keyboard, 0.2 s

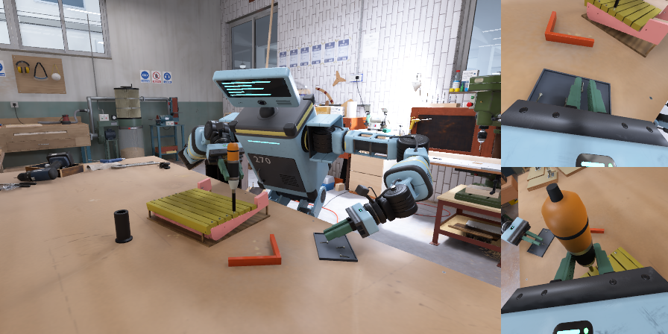R -51 209 825, 32 56 -77, -92 0 -38, 35. L 222 361 744, -86 50 7, 9 1 100, 13. Base. Camera 1153, 0 22 98, 100 0 0

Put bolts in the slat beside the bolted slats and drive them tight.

R> w2 x35
